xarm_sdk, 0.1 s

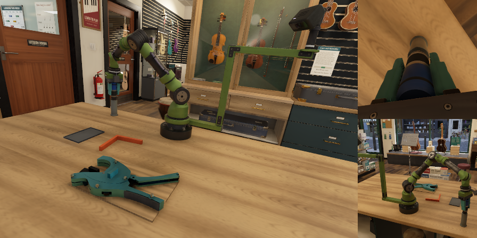R -58 -459 148, -6 -10 -99, -87 50 0, 38. Camera 854 318 388, -89 -32 -31, -37 93 9
arm.set_servo_cartesian([-58.0, -459.1, 147.7, 179.9, -7.0, -119.9])
arm.set_gripper_position(339)

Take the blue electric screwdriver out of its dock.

arm.set_servo_cartesian([-58.0, -459.2, 150.7, 179.9, -7.0, -119.9])
arm.set_gripper_position(9)
